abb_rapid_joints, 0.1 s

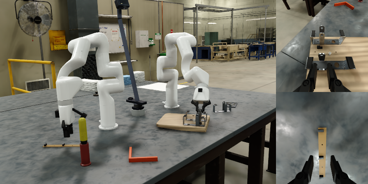R joints -24 -13 -53 152 -17 37 -104, 152 -665 85, 0 0 -100, 67 -74 0, 42. L joints 40 6 -17 141 98 30 -130, 480 98 102, 31 -64 -70, -90 -44 0, 25. Camera 1361 -1286 538, -71 68 -19, 69 72 -4
T_ROB_R: MoveAbsJ [-23.7,-13.2,-52.7,152.2,-17.0,37.3,-104.0], vmax, fine, tool0;
T_ROB_R: g_MoveTo 42.0;
T_ROB_L: MoveAbsJ [39.6,5.8,-16.7,141.3,98.1,29.7,-129.9], vmax, fine, tool0;
T_ROB_L: g_MoveTo 25.3;

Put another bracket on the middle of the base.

T_ROB_L: MoveAbsJ [39.5,4.4,-16.9,142.1,96.7,29.5,-128.9], vmax, fine, tool0;
T_ROB_L: g_MoveTo 33.1;
